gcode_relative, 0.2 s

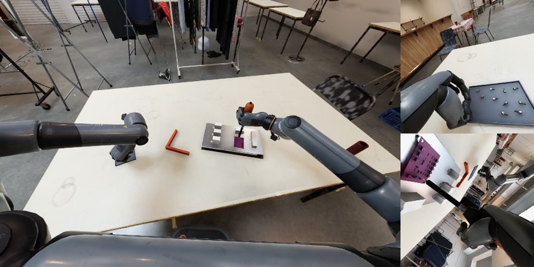R 626 -169 183, 96 26 -10, -27 96 -7, 0, tips 38 56 106, 24 36 71, 6 35 70, -12 31 66. L 440 373 39, 18 14 -97, 78 -63 5, 0, tips 17 -39 107, 24 -50 109, 6 -44 65, -13 -42 58. Base. Camera 127 3 603, 64 2 -77, 4 -100 0

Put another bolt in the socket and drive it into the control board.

T1 G91 G1 X7.6 Y8.0 Z-0.2
T2 M100 (ring) -0.1 -0.8 -1.0
